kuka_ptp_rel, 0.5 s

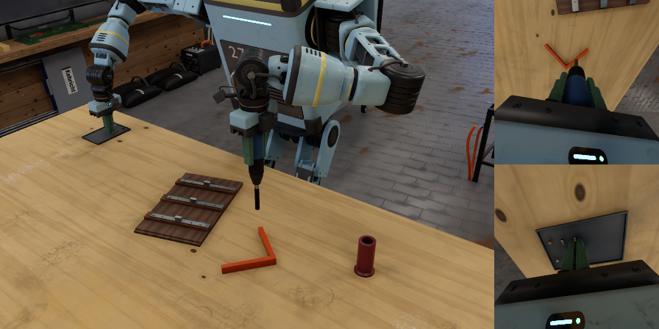R joints 49 93 -76 104 -100 45 -76, 265 -554 15, 0 0 -100, 100 4 0, 2. L joints 97 54 -73 111 87 -100 -34, 450 270 259, 0 0 -100, -100 0 0, 35. Torso joints 470. Base. Camera 1262 930 836, -66 -56 -50, -63 78 -3

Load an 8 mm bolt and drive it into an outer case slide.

R: PTP_REL {A1 -0.10, A2 0.28, A3 -0.02, A4 0.55, A5 -0.82, A6 -0.22, A7 0.81}
R: GRIP(11.0)
L: GRIP(0.4)
